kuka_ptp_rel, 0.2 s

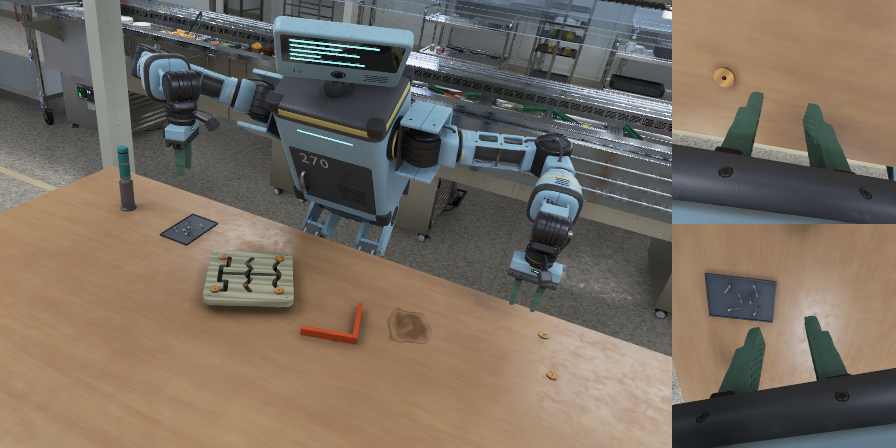R joints 150 55 -103 116 -70 94 -50, 442 -262 251, 0 0 -100, 94 34 0, 38. L joints 107 112 -88 109 92 -78 -3, 280 616 84, 0 -1 -100, 0 -100 1, 38. Torso joints 359. Base. Camera 1430 558 838, -81 -32 -50, -42 90 11

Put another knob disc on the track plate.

R: PTP_REL {A1 -0.19, A2 0.05, A3 -0.12, A4 0.00, A5 -0.14, A6 -0.15, A7 -0.08}
L: PTP_REL {A1 1.06, A2 -0.36, A3 -2.47, A4 -7.85, A5 0.85, A6 1.05, A7 -7.68}
SET_torso({t1 1.2})
